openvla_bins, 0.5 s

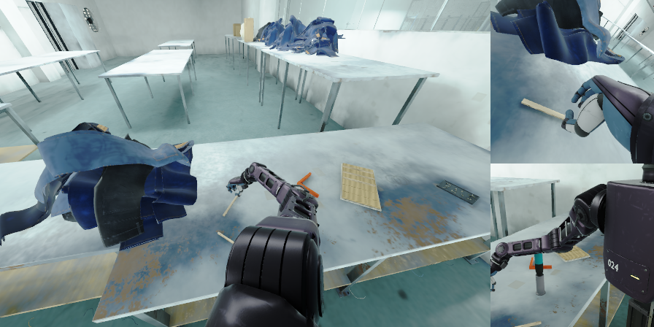R -56 152 827, -13 87 48, -82 -36 44, 8, tips 14 25 90, 14 55 92, 5 36 62, -8 34 56, -18 33 50. Base. Head -70 39. Camera 710, 0 -77 -63

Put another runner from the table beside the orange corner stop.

119 156 140 128 114 117 25 128 128 128 128 128 128 128 128 128 128 128 128 128 128 128 128 128 128 128 128
